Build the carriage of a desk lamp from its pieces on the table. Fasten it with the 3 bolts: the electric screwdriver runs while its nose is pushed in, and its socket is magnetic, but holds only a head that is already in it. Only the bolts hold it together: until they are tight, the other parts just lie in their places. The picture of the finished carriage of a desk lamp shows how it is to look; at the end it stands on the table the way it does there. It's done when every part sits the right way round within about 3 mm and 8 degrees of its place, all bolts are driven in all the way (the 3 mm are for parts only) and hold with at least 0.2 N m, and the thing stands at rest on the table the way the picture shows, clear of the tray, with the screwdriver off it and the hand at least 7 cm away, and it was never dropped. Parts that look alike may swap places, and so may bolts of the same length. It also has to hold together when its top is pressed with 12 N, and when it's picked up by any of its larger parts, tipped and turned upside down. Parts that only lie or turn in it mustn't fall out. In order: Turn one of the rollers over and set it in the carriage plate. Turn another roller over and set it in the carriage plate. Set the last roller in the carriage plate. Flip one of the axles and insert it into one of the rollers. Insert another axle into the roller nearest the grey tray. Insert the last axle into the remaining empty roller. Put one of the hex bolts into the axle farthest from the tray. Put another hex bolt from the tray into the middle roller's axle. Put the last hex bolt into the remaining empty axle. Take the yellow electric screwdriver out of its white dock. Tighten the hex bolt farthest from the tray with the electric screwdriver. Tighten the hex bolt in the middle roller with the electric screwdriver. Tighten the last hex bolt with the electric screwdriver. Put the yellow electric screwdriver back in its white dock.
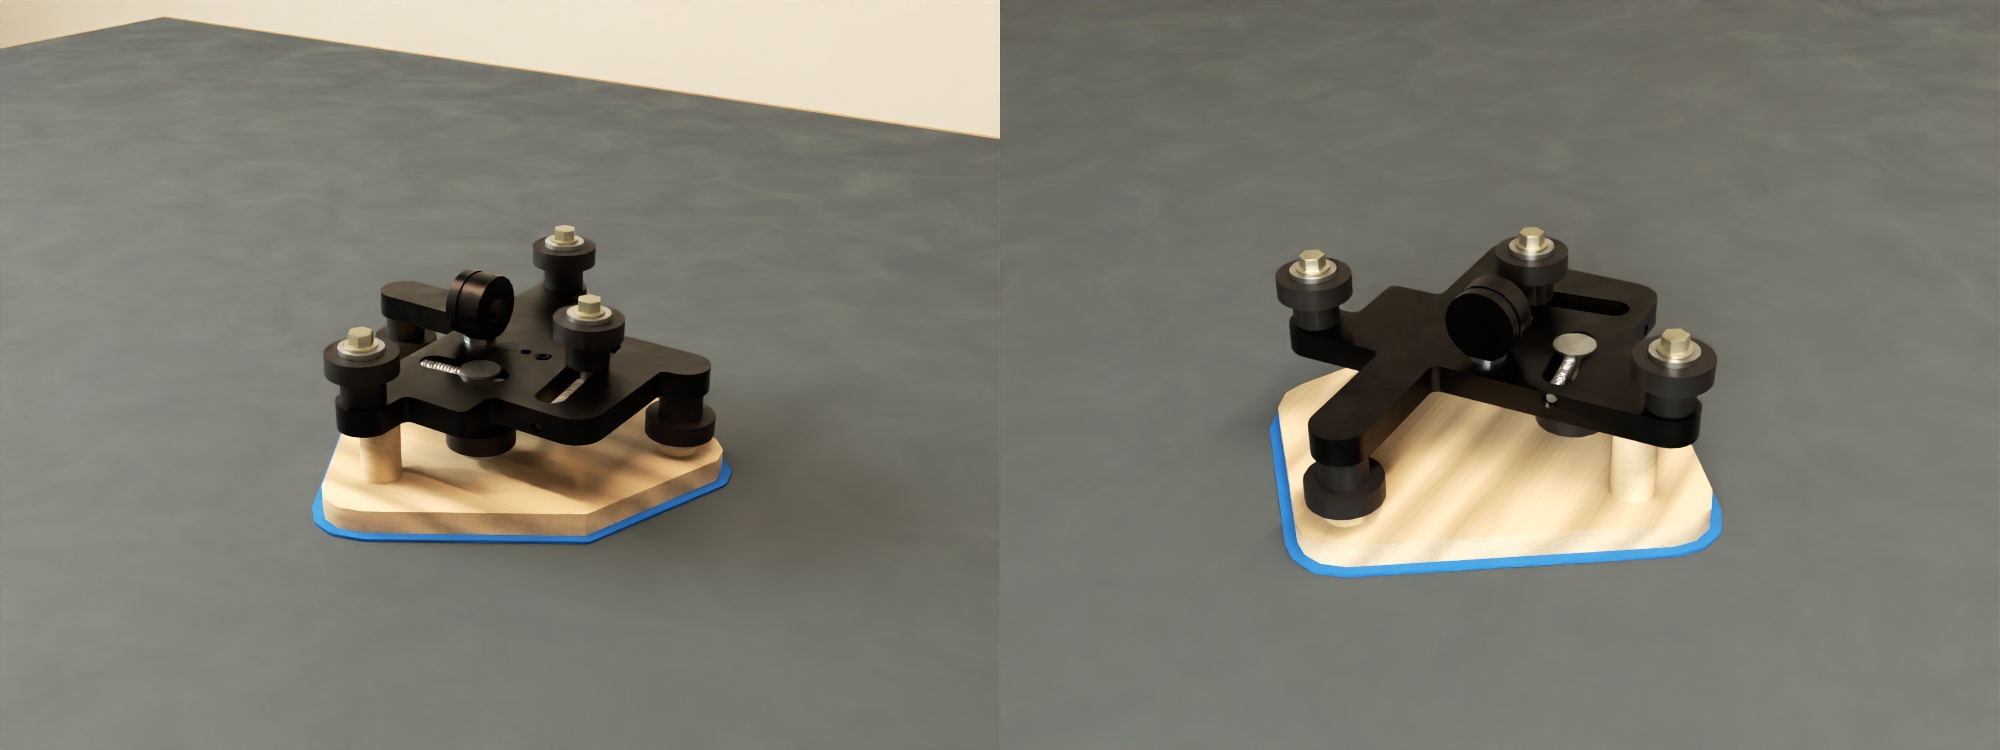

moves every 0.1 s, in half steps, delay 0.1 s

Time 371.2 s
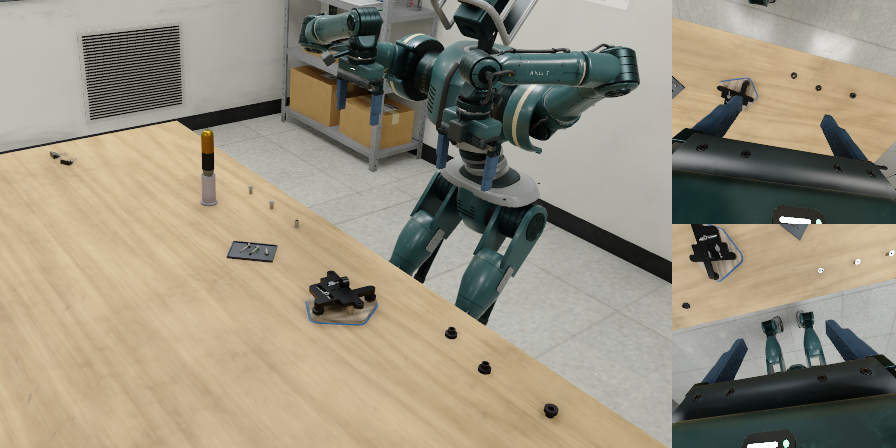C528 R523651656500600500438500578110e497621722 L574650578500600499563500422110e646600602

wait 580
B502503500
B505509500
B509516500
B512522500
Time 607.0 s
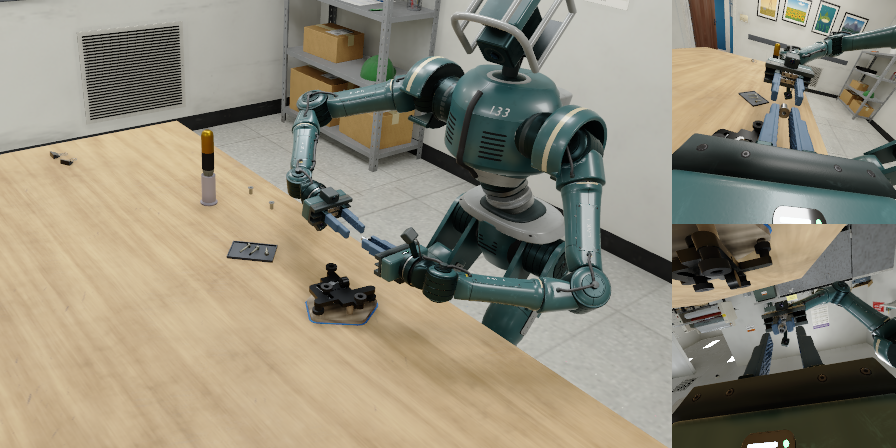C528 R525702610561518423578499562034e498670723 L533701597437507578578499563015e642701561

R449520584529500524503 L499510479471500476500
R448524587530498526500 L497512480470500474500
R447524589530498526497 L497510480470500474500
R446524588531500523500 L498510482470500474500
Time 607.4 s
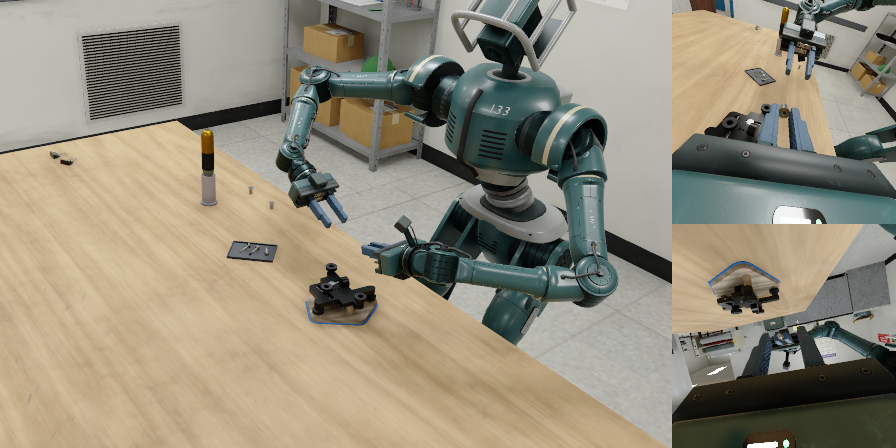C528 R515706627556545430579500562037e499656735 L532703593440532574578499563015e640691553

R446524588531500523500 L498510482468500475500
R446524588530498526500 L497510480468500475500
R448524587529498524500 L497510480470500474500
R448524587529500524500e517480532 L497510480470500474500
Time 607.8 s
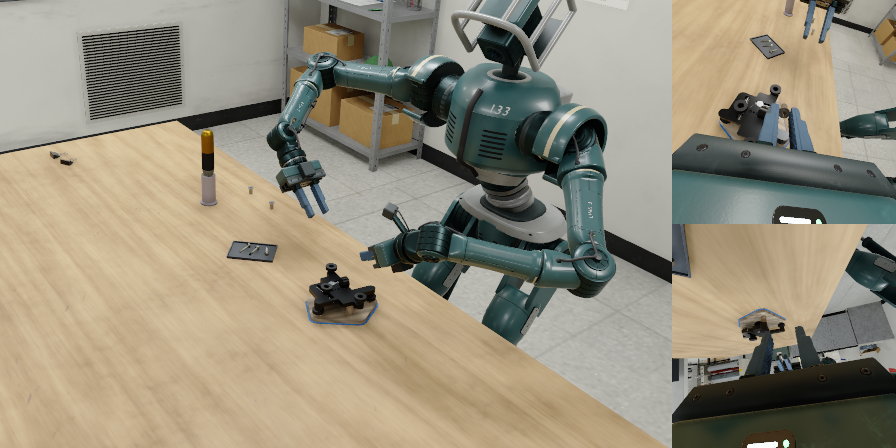C528 R504711646546568442579500562032e503651745 L532705589449558563577500563015e635681548

R446524588530500526503 L497510480470500474500
R446524588532500525500 L497510480468500475500
R446524588531500523495 L497512480468500475500
R446524588529500524500 L497510480470500474500
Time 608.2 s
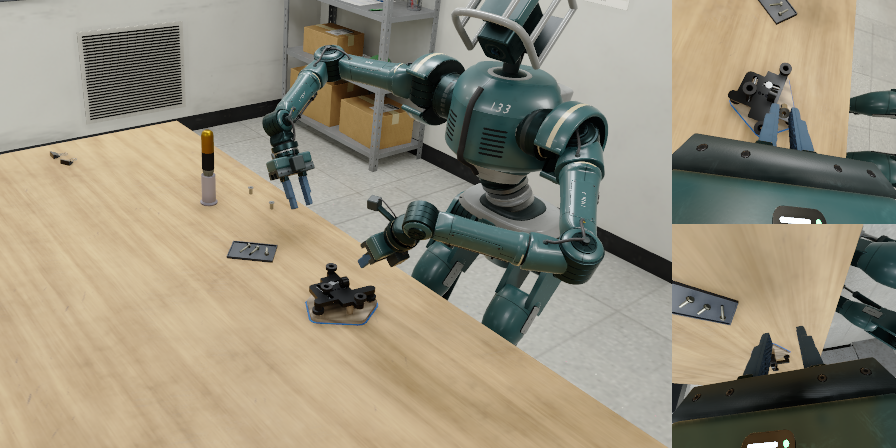C528 R493716665532585459579500562035e507647751 L531707585461579548577499563015e626673547

R447524589530500526500 L498510482470500474500
R448524587529500524500 L497510480470500474500
R448524587531500523500 L497510480468500475500
R454526581528500522500 L497510480468500475500
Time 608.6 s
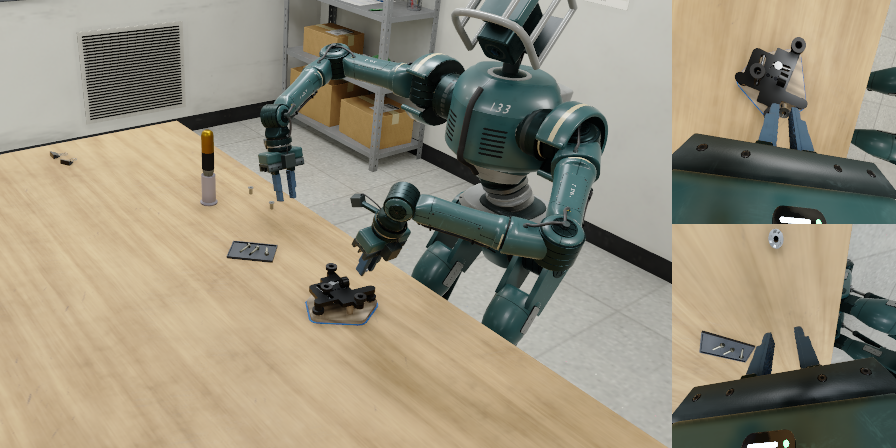C528 R482721683516596478579501562029e511647756 L531709581477593529577499564015e616667548

R460528572524498520500 L498512482470500474500
R468528555520498516503 L498514485475500478500
R477526538514500510500 L499518487479500482500
R488522519508500505500 L499520491485500488500
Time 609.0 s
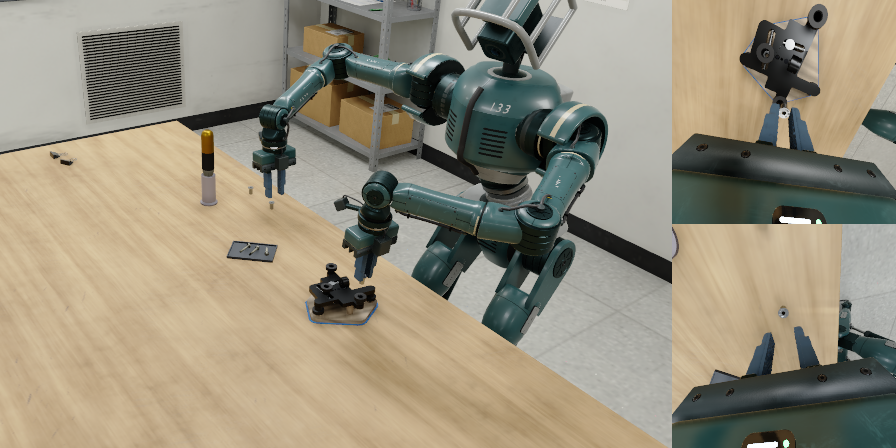C528 R473727699502600496578501563030e513648759 L530711577494600508577499564015e605662551

R497516507504500502496 L500518496491500494500
R500508500 L501514497496500498500
L502510499
L500506500
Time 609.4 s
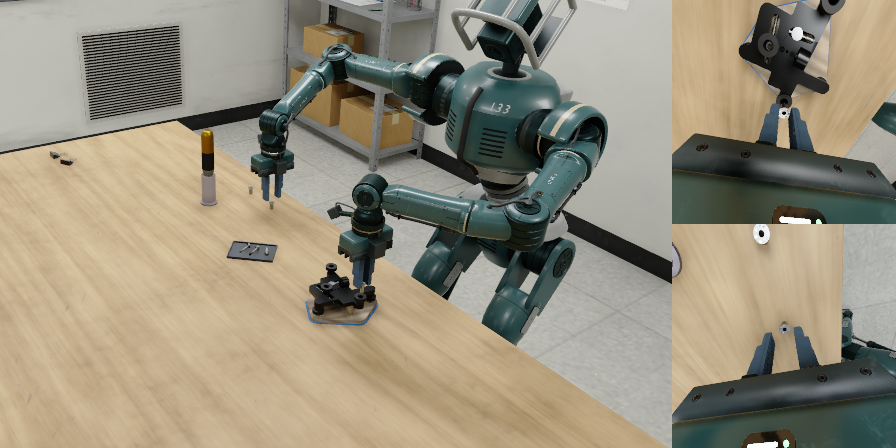C528 R472730701500600500578500562028e512648758 L530715576500600500577500564015e602661553

L498504501
hold
hold
hold
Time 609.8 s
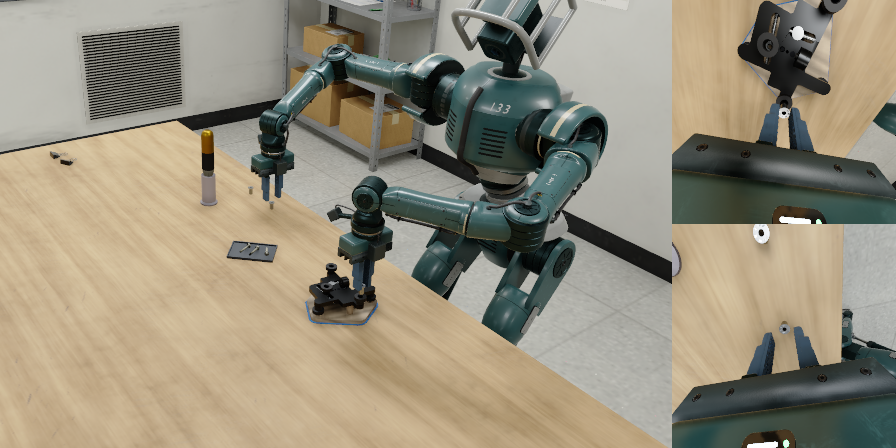C528 R472730701500600500578500562028e512648758 L530716576500600500577500564015e602662554

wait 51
L500504500
L500506500
L500508500
L500508500
L500508500
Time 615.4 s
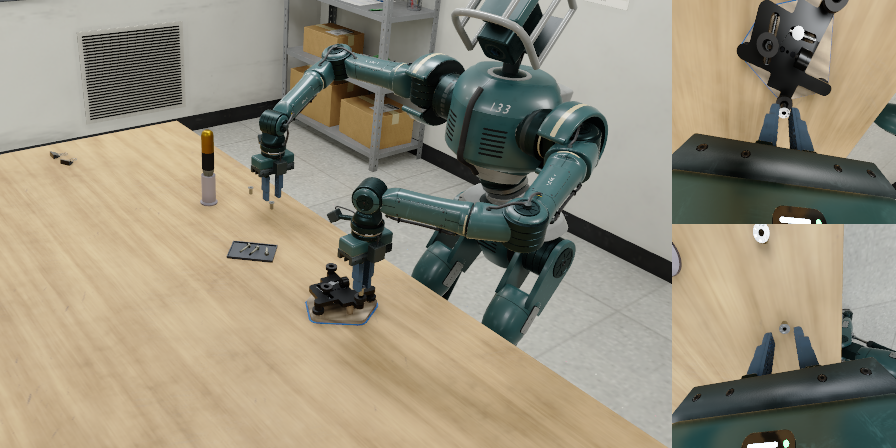C528 R472730701500600500578500562028e512648758 L530717576500600500577500564015e602662554

L500508500
L500508500
L500508500
L500510500
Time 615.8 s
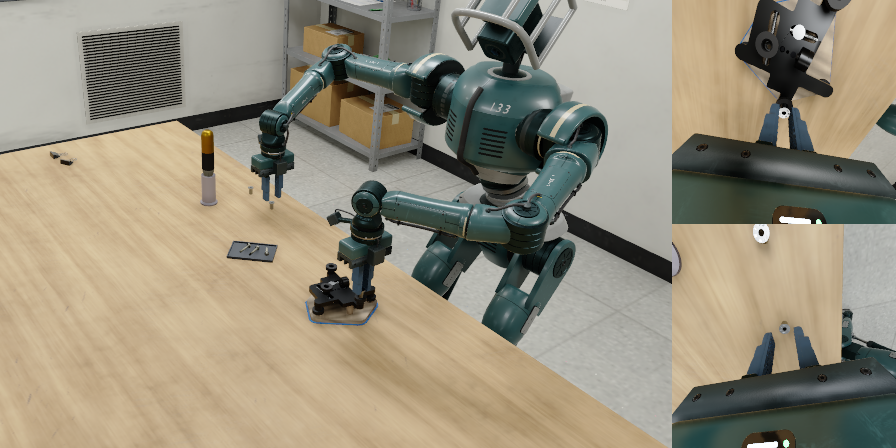C528 R472730701500600500578500562028e512648758 L530719576500600500577500564015e602663554

L500510500
L500512500
L499512503
L499508503
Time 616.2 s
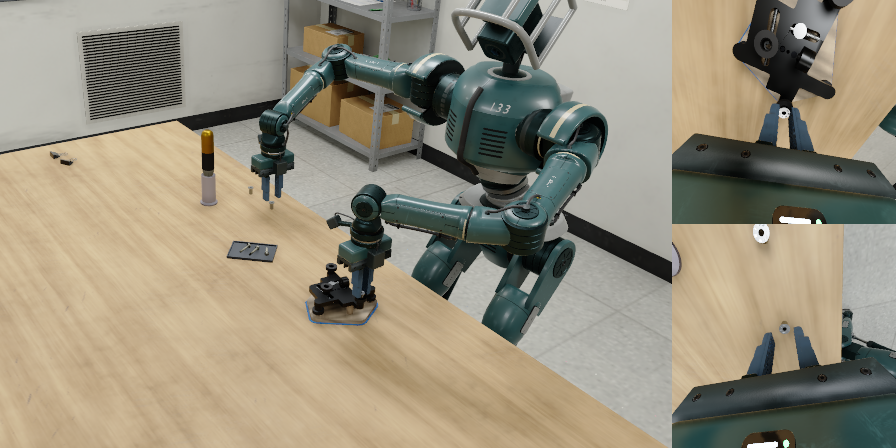C528 R472730701500600500578500562028e512648758 L530721576500600500577500564015e602664554

L500502500
hold
hold
L500500500
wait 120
L500500500500500500515
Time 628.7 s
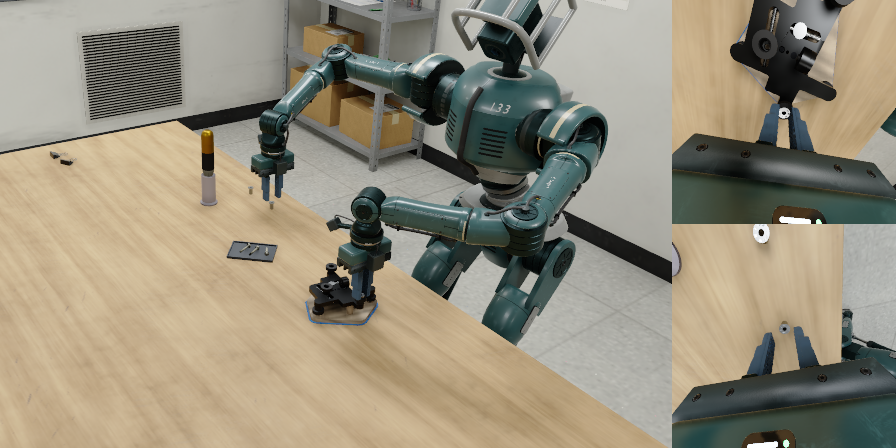C528 R472730701500600500578500562028e512648758 L530722576500600500577500564015e602665554

L500500500500500500513
hold
hold
hold
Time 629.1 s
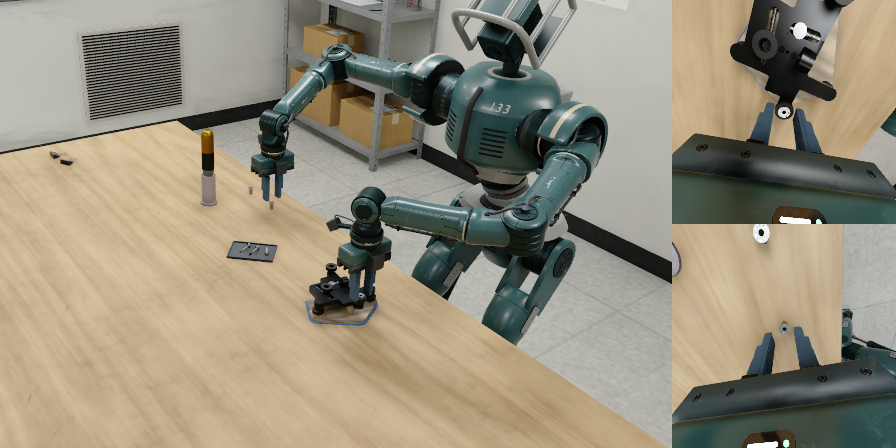C528 R472730701500600500578500562028e512648758 L530722576500600500577500564028e602665554

R498502501 L500498500
R498506504 L500496500
R499510506 L500488500
R499514506 L500482500
R499516506 L500478500
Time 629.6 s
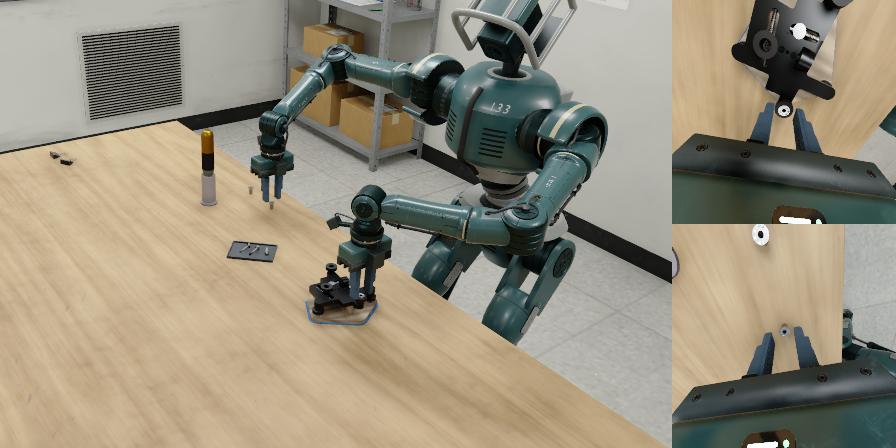C528 R471732702500600500578500562028e512649758 L530720576500600500577500564028e602664554

R499516503 L500478500
R500512500 L500480500
R501508497 L500482500
L500490500
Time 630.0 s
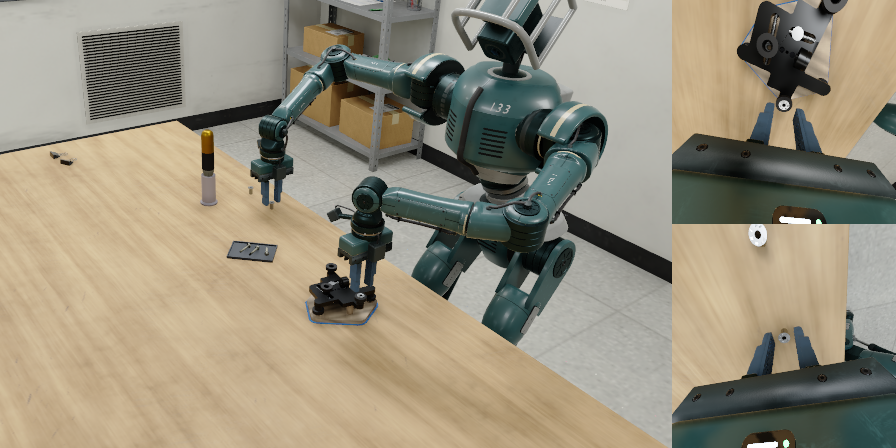C528 R471735702500600500578500562028e512649758 L530716576500600500577500564028e602662554

hold
R500500500500500500481
hold
hold
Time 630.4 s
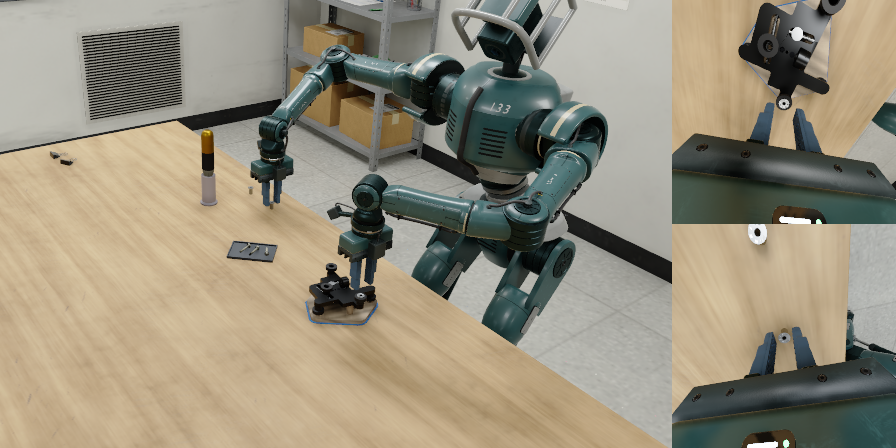C528 R471735702500600500578500562020e512649757 L530715576500600500577500564028e602661554

hold
hold
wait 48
R500496500 L502500499501500502500
R500490500 L504498500505500504506
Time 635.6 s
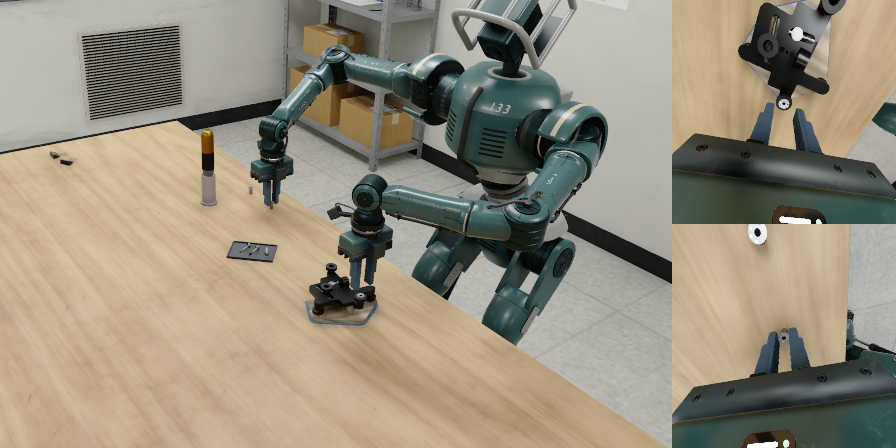C528 R471735702500600500578500562015e512649757 L530715576500600500577500564028e602661554

R504480495 L508498497511500510500
R508472486 L511500498517500513510
R513468468 L515500498522500517500
R520468450 L517500497525500522506
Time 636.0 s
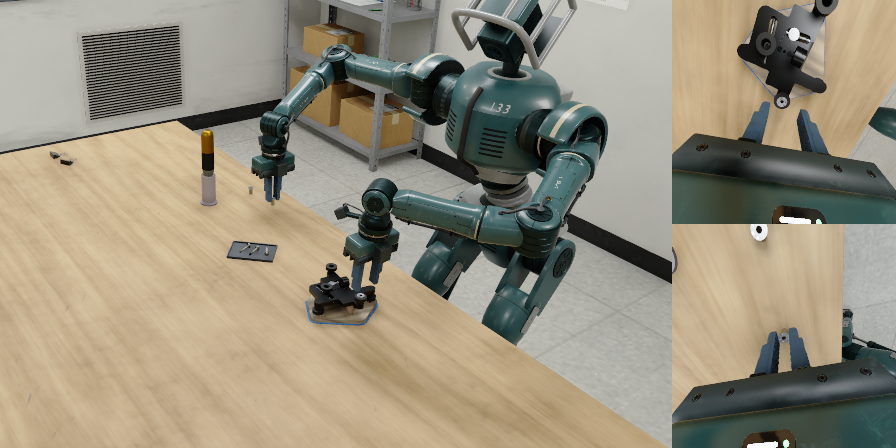C528 R472730700500600500578500562015e512649758 L532715576493599509577499564039e607663551

R530474432 L517500497528502522500
R538480417 L517500497528500522506
R541484408 L517500497528500522500
R542484405e461494437 L518500496528500522506
